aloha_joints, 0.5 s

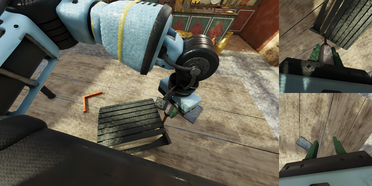R joints 96 74 -48 108 -89 112 -86, 432 -441 257, -1 0 -100, -89 -46 1, 46. L joints 140 7 -100 104 -70 78 49, 385 -41 236, 0 0 -100, 70 71 0, 34. Torso joints 403. Base. Head 15 50. Camera 190 20 543, 62 17 -77, 26 -97 0
[2.436, 0.121, -1.744, 1.824, -1.215, 1.370, 0.857, 0.31, 1.668, 1.295, -0.844, 1.885, -1.550, 1.954, -1.496, 0.42, 0.403, 0.000, 0.000, 0.000, 0.261, 0.874]

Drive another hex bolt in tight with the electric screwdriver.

[2.408, 0.133, -1.719, 1.842, -1.242, 1.387, 0.558, 0.00, 1.664, 1.296, -0.846, 1.886, -1.551, 1.950, -1.497, 0.42, 0.404, 0.000, 0.000, 0.000, 0.259, 0.874]
